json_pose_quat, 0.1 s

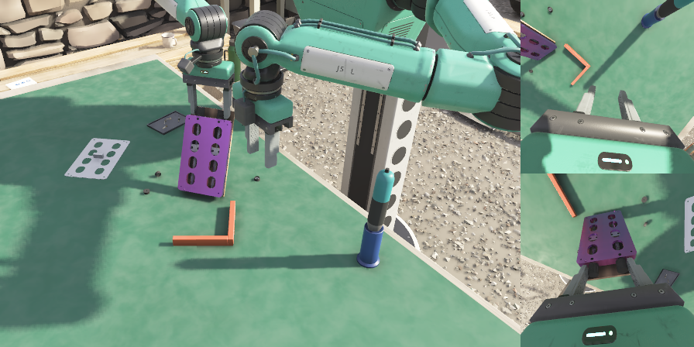R 478 -29 950, 4 3 -100, 63 -77 0, 73. L 560 301 1041, -1 -1 -100, 0 100 -1, 44. Base. Camera 975 887 1527, -46 -66 -59, -82 57 0
{"right": {"position": [0.478, -0.029, 0.950], "rotation": [0.009, -0.942, -0.336, -0.023], "gripper": 0.073}, "left": {"position": [0.560, 0.301, 1.041], "rotation": [0.003, 0.002, -1.000, 0.003], "gripper": 0.044}, "base": [0.000, 0.000, 0.000]}

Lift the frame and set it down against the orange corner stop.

{"right": {"position": [0.470, -0.039, 0.939], "rotation": [0.024, -0.935, -0.347, -0.061], "gripper": 0.063}, "left": {"position": [0.561, 0.301, 1.041]}}
